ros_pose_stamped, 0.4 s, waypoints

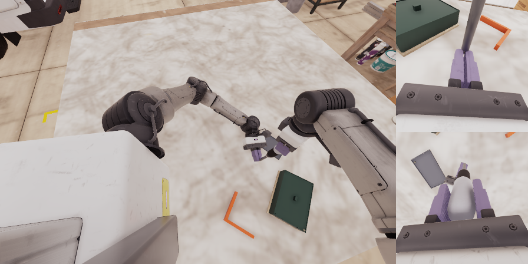R 468 163 1050, 9 -20 -98, -89 -46 1, 34. L 466 174 835, -2 -99 -14, -100 2 0, 2. Base. Camera 167 60 1455, 5 42 -91, 99 -12 0
right_pose: {position: {x: 0.4684, y: 0.1627, z: 1.0496}, orientation: {x: 0.848, y: -0.518, z: 0.090, w: 0.062}}
right_gripper: {position: 0.0342}
left_pose: {position: {x: 0.4659, y: 0.1740, z: 0.8345}, orientation: {x: 0.530, y: -0.540, z: 0.457, w: 0.467}}
left_gripper: {position: 0.0019}
base: {forward: 0.0000, left: 0.0000, turn_left: 0.000}

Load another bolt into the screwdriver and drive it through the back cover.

right_pose: {position: {x: 0.4683, y: 0.1625, z: 1.0481}, orientation: {x: 0.909, y: -0.401, z: 0.100, w: 0.048}}
right_gripper: {position: 0.0135}
left_pose: {position: {x: 0.4664, y: 0.1740, z: 0.8354}, orientation: {x: 0.529, y: -0.540, z: 0.459, w: 0.468}}
left_gripper: {position: 0.0029}
